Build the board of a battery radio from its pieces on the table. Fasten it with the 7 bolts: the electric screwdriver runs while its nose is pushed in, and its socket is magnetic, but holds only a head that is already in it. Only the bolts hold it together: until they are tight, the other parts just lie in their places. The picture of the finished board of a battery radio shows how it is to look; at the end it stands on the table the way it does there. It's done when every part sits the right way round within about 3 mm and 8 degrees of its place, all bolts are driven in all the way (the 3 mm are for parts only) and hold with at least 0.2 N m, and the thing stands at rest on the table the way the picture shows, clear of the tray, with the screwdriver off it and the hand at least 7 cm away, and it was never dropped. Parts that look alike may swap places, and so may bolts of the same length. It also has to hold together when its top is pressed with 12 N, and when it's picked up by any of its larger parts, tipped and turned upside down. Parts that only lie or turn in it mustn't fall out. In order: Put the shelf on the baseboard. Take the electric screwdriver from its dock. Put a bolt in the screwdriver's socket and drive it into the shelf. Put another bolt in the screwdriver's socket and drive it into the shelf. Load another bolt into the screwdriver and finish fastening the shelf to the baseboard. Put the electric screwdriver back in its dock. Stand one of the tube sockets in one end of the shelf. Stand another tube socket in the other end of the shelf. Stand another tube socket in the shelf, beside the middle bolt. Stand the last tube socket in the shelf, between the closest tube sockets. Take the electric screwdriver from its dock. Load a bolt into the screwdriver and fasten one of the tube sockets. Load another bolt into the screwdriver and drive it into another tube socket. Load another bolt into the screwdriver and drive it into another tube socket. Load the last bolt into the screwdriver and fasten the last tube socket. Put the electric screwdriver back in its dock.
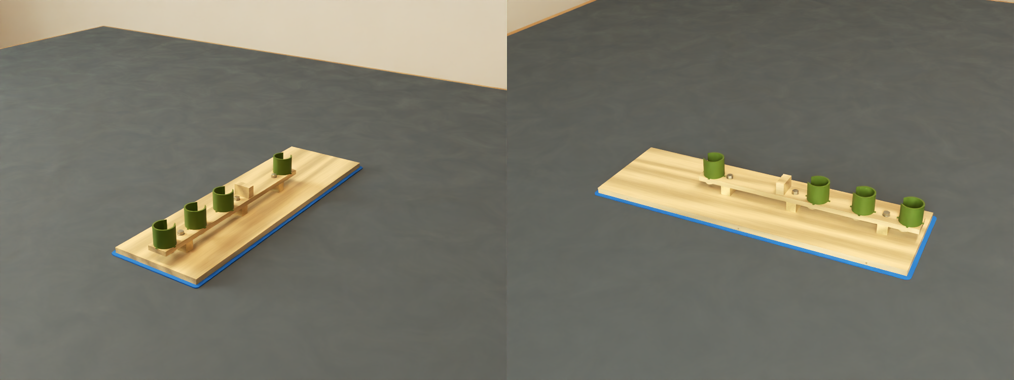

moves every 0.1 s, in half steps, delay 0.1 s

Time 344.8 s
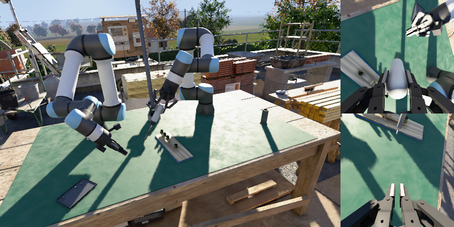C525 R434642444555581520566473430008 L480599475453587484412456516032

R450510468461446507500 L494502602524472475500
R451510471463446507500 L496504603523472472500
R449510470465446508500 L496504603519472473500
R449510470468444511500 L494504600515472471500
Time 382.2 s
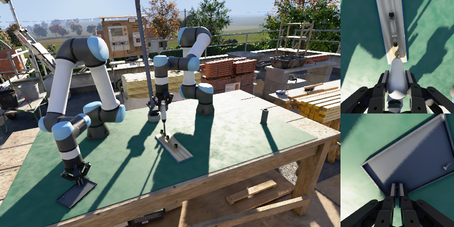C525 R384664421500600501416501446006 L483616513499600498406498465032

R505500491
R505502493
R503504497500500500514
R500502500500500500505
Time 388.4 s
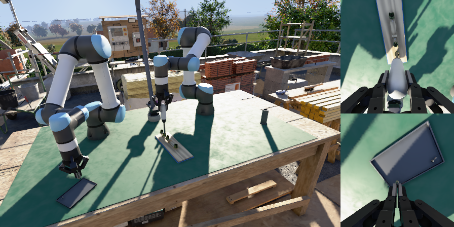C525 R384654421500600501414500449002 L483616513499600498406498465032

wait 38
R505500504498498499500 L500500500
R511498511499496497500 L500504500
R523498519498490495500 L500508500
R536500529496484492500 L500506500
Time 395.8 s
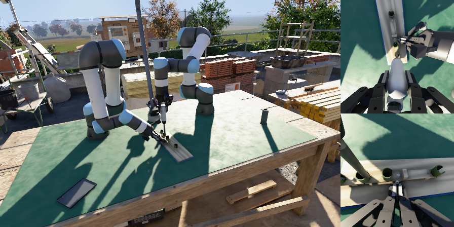C525 R482662498569570517535488407002 L483619513499600498406499465032

hold
hold
L500508500
hold
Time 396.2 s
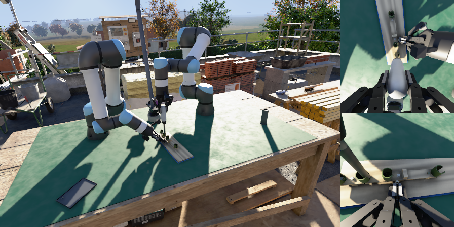C525 R482662498569570517535488407002 L483619513499600499406499465032

hold
hold
hold
hold
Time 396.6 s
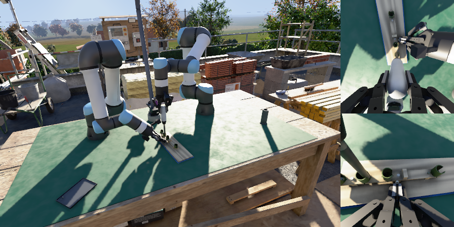C525 R482662498569570517535488407002 L483619513499600498406499465032

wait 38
L500504500
L502498501
L502488501
L502478501
R500504500 L500460500
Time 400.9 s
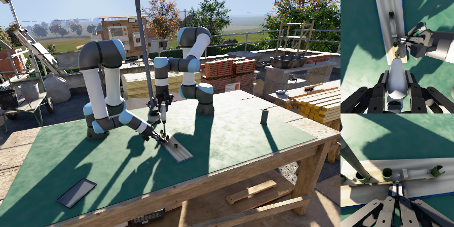C525 R482662498570570517535488407002 L483617513499600498406498465032

R498498499 L498446499
R496486500 L498446499
R492468499 L500452500
R489456496 L500464500
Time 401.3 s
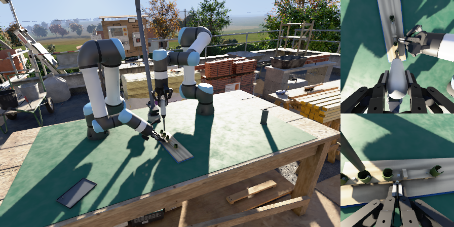C525 R481659497569570516534488407002 L483606513499600497406498465032

R486452491501498503500 L500476500
R479456482503498503500 L500486500
R471468468504498506500
R462478454505498504500
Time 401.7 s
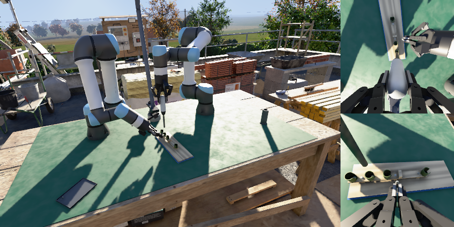C525 R477651495569570518535490407002 L483603513499600497406498465032

R456488441507496505500
R449492432507496503500 L500498496499498502500
R445496426511496500500 L499498487500494504500
R441496423511498498500 L499496470500488511500
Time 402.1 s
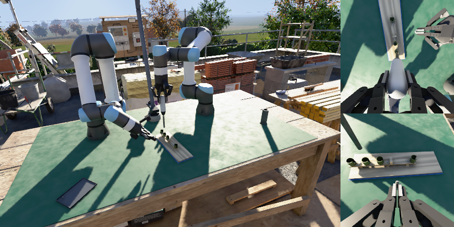C525 R467648482568570524538495408002 L483603513498600497407497464032

R441496423510498495500 L497496450500480517500
R441496423510500491500 L499494429497474525500
R443498423511500489500 L496494413497468531500
R449496425509502486500 L495492400497464537500
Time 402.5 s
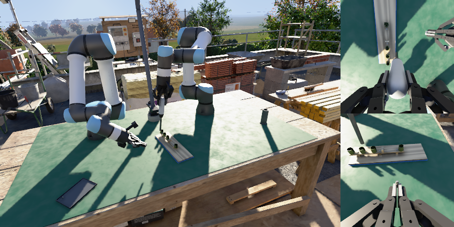C525 R454647465572563529538500407002 L482602500484599495415484450032

R460492436507502486500 L496492396497462537500
R476490450505504487500 L496490396495464537500
R493488467504504491500 L495492400495468537500
R504490482502502494500 L491500411496472533500
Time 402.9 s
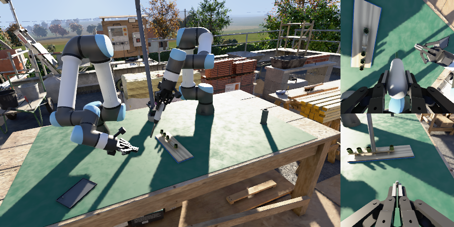C525 R447645453578554530536501407002 L481600478461591486438463430032

R509492493 L484510423496478528500
R506496500501500498500 L482516444497486520500
L487514467498492512500
L491508484
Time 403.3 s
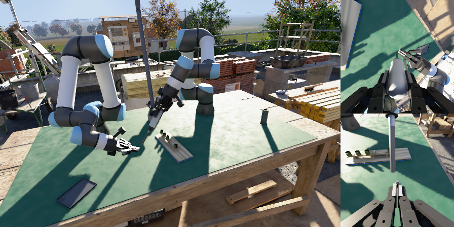C525 R448643451580552530535501406002 L478603464448583479456453423032

L495502496499498504500
hold
hold
hold
hold
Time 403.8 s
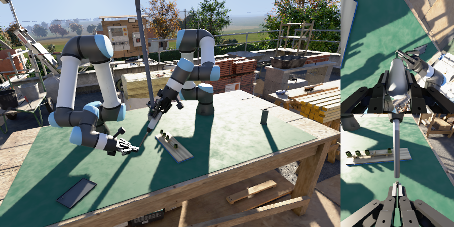C525 R448643451580552530535501406002 L477604463447582478458452423032

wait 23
R504494501
R506490502497500503500
R506490502496500505500
R506494502498500506500
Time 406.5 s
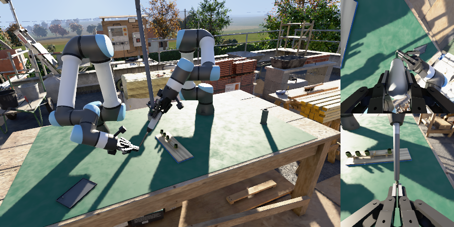C525 R449642452579554530535500406002 L477604463447582478458452423032

R505496504494500515500
R505494504489500528500
R502492501489500530500
R501492498492500522500
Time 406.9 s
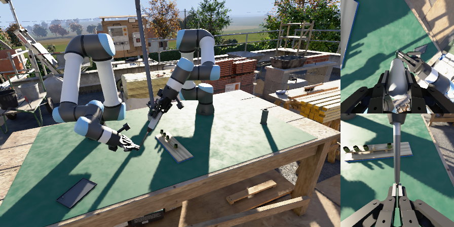C525 R450641452570566527536500407002 L478603463447582478458452423032

R500494500495500513500 L498500499492510499500
L498502499482524496500
L498502499471542491500
L498502499462558488500
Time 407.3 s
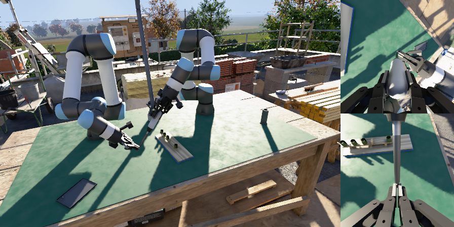C525 R450640452564573525535501406002 L478603463447582478447447433032

L498500499456566486500
L498502499454568485500
L498502499454566485500
L498502499458562486500
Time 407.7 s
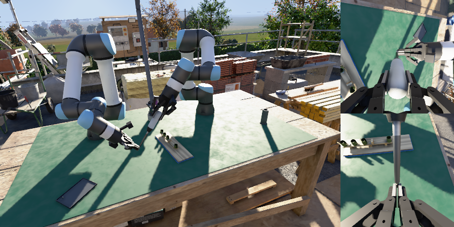C525 R450640452564573525535501407002 L477603463446581478420442485032

L498500499464554487500
L498500499472542489500
L498500499482526496500
hold
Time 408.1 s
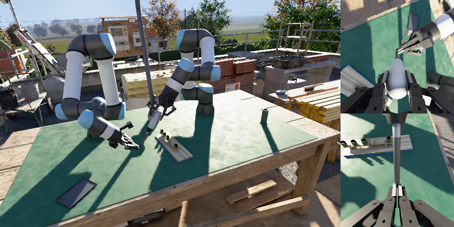C525 R450640452564573525535501406002 L477603463445581479417452529032

hold
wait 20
R502500501500500500514
R502500501500500500504
L500500500499500502500
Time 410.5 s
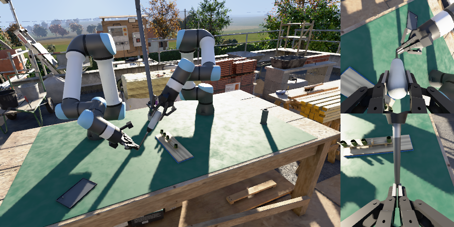C525 R450640452564573525536501407004 L477603463445581479418452530032

hold
hold
R494500498
R489498496 L500498500500500500500
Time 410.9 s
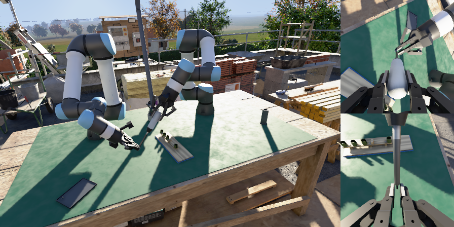C525 R450640452564573525536501407010 L477604463445581479418452531032

R480496490498500499500 L502496501
R469496486497498501500 L506490502
R461500479492496504500 L511482504
R457504473485492507500 L516476508500498500500
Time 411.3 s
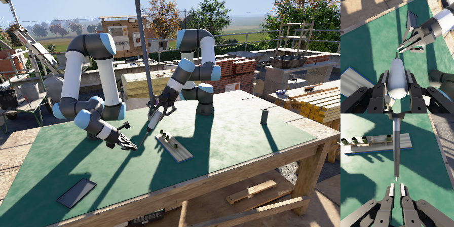C525 R446640450564573524536499407010 L478603463445581479418452531032

R446508463479486511500 L519478518506494496500
R435508452473482515500 L517484530514490492500
R425512444468480518500 L512492547520484486500
R419516442466478522500 L511500562524476481500
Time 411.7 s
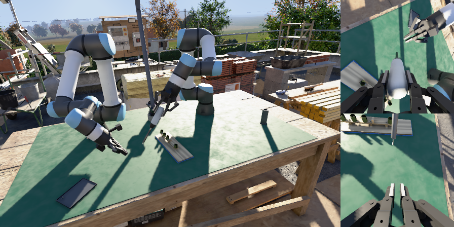C525 R434641442556581518545488411010 L481599467448583480415453525032

R415516441467476524500 L514504576527468474500
R416514439467476526500 L514508587531464469500
R415514436469478527500 L516508594528462466500
R415514436470478529500 L516510594522464463500
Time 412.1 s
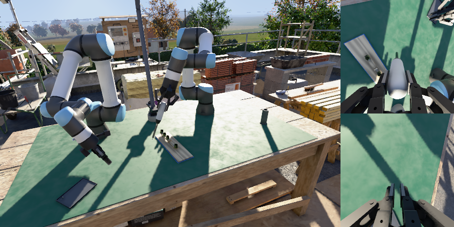C525 R416644429541591506562477425010 L484600482467594488406467496032

R414514438474478531500 L513518584517468466500
R416514439475478531500 L511526568513474471500
R413514435475480533500 L509532550508482479500
R412514437477480534500 L505532532503488486500
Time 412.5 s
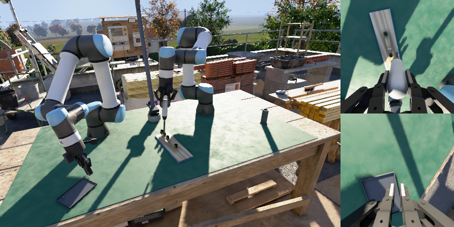C525 R395648414519598491580479444010 L487605501495600496405494469032

R418514439481482533500 L503532516
R423516443484484532500 L500528504501498498500
R435524452487486529500 L500520500
R448534461489490524500 L500512500
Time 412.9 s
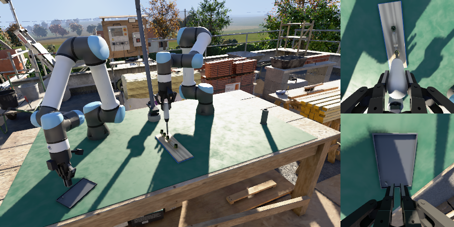C525 R380650403501598481589490456010 L488611504499600497406498465032

R465532474494494517500 L500506500
R482522487496496511500
R493510495
hold
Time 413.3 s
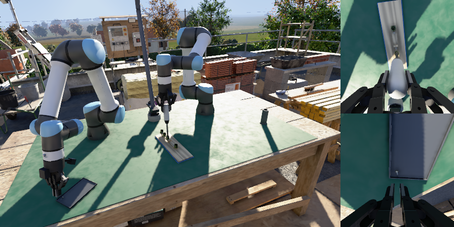C525 R371656397490596476592500462010 L488613504499600497406498465032

hold
R501500498
hold
hold
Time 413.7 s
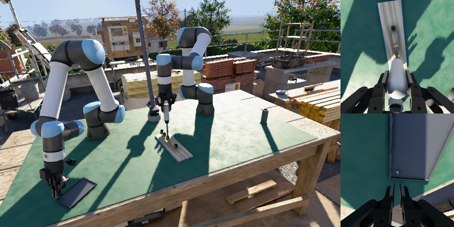C525 R371657397489596475592500462010 L488613504499600497406498465032

hold
hold
hold
hold
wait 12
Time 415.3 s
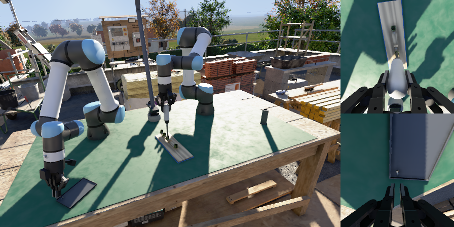C525 R371657397489596475592500462010 L488613504499600497406498465032

hold
hold
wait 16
R501500503503500499514 L500500500
R505504504510500495500 L499506502
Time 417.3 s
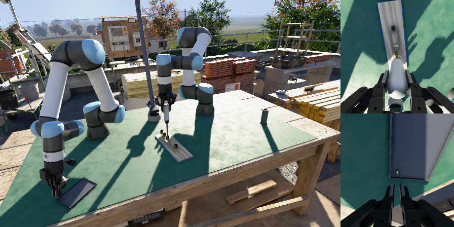C525 R371657397489596475592500462010 L488613504499600497406498465032

R508506507518502492500 L499510502
R513510511528504487500 L500510500
R516512515533506485500 L501508498
R511516511525504490500
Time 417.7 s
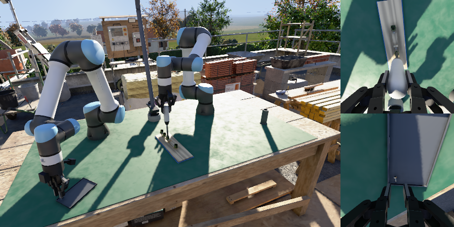C525 R373658399496600491592500460024 L488615504499600497406498465032

R506518507513502494500 L500500500
R503516503
R500512500503500499500
R500508500
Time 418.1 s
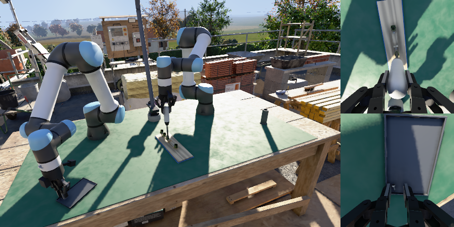C525 R375662400500600500591500458024 L488616504499600497406498465032

R500504500
R500502500
hold
hold
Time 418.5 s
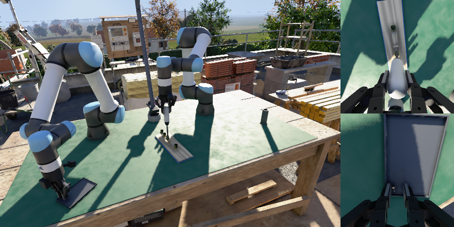C525 R375663400500600501591500458024 L488616504499600497406498465032

R500500500
R503500499
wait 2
R502500501
hold
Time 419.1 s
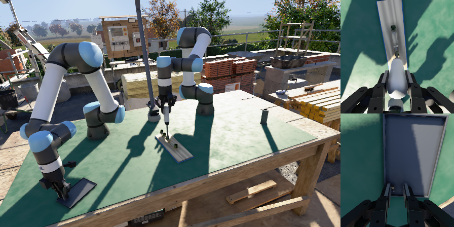C525 R375663400500600501591500458024 L488616504499600497406498465032

R503500499
hold
R503500499
hold
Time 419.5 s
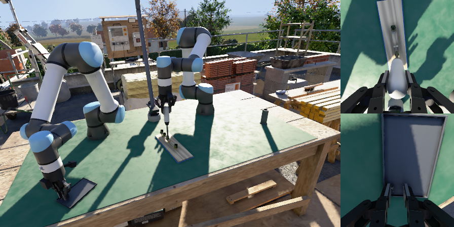C525 R375663400500600501591500458024 L488616504499600497406498465032

R503500499
hold
R503500499
hold
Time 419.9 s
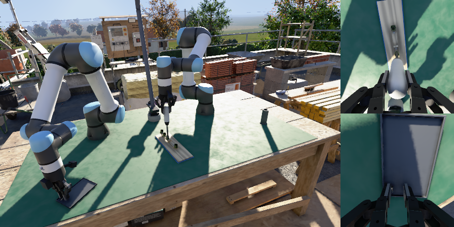C525 R376663400500600501591500458024 L488616504499600497406498465032

hold
R501500498
R503500499
hold
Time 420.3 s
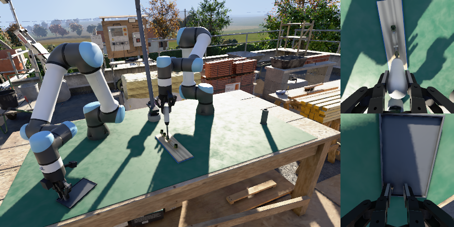C525 R376663399500600501591500458024 L488616504499600497406498465032

R503500499
hold
hold
R500500500
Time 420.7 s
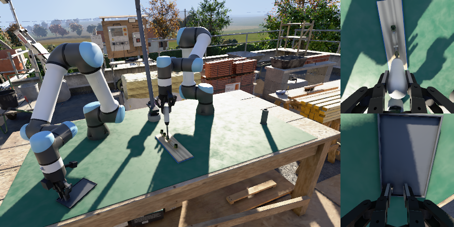C525 R377663399500600501591500458024 L488616504499600497406498465032

R503500499
hold
hold
R502500501
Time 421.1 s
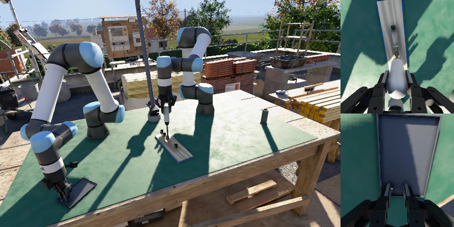C525 R377663399500600501591500458024 L488616504499600497406498465032

R503500499
hold
R503502499
hold
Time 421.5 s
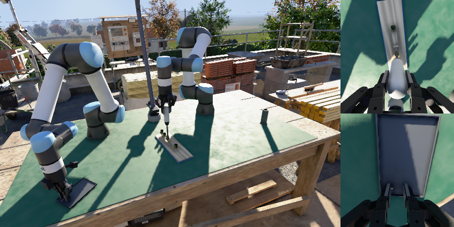C525 R377663399500600501591500458024 L488616504499600497406498465032

hold
hold
R500498500
R500492500
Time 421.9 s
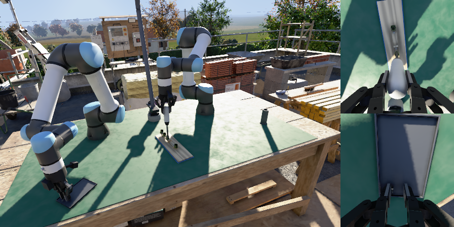C525 R378663399500600501591500458024 L488616504499600497406498465032

R500486500500500500487
R499480497500498500500
R494476493500492500500
R487480489500484500500
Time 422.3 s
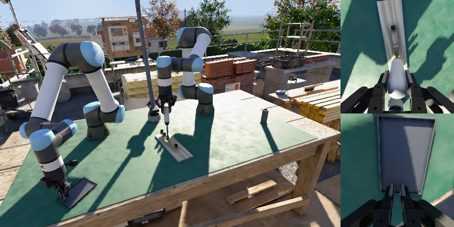C525 R377659398500600501592500461011 L488616504499600497406498465032

R482488485500480500500
R485492484500482500500
R491496490500488500500
R496498494500494500500
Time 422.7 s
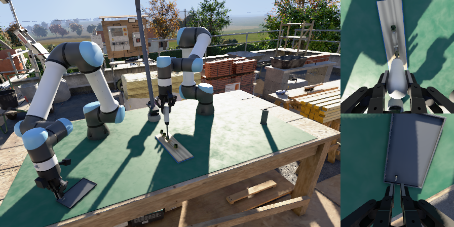C525 R374657395500600501596500472011 L488616504499600497406498465032

hold
R500500500
hold
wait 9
R501502503500504500500
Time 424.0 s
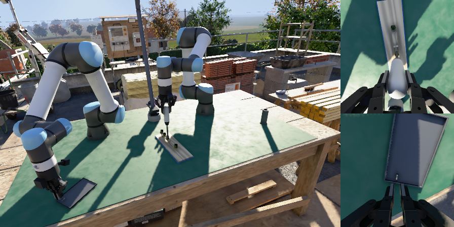C525 R374657395500600501596500473011 L488616504499600497406498465032

R502506507500508500500
R503512510500514500500
R502518511500520500500
R502522511500516500500
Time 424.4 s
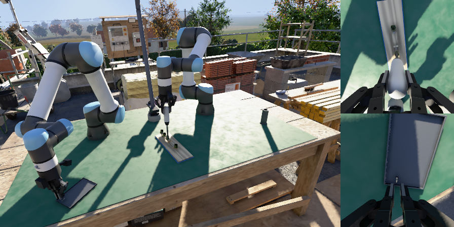C525 R374659397500600501594500466011 L488616504499600497406498465032

R501522509500510500500
R501516503
R500512500
R500508500
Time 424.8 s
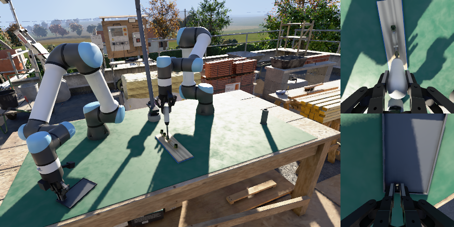C525 R375663398500600501591500460011 L488616504499600497406498465032

R499506502
R500504500
hold
R500502500
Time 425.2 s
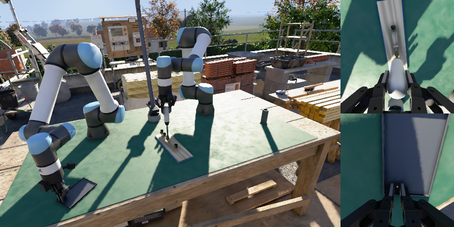C525 R375664398500600501592500460011 L488616504499600497406498465032

R500500500500500500489
hold
hold
hold
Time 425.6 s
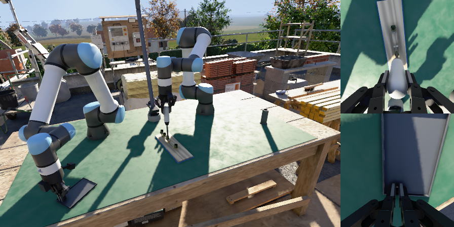C525 R375664398500600501592500460006 L488616504499600497406498465032

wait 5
R502498501
R501496503
R502496505
R503498510
R505500510
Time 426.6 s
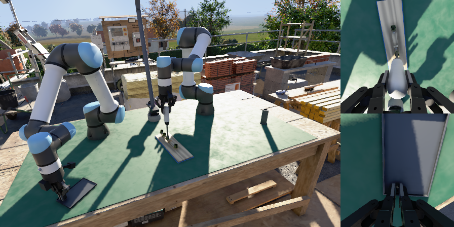C525 R375664399500600501592500460006 L488616504499600497406498465032

R505500510
R504502506
R501502503500500500514
R499502502500500500505
